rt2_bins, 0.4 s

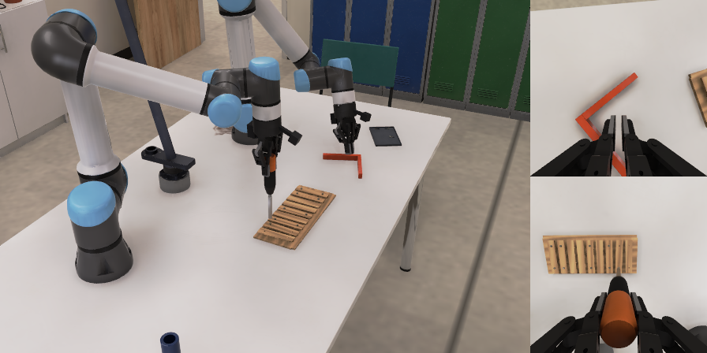R 390 -80 217, 3 0 -100, -2 -100 0, 32. L 466 371 71, 28 -28 -92, -31 -93 19, 8. Camera 1014 -1300 1013, -40 76 -52, 89 45 -2

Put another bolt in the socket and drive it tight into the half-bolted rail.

0 128 128 128 128 128 128 211 136 200 130 140 150 180 228
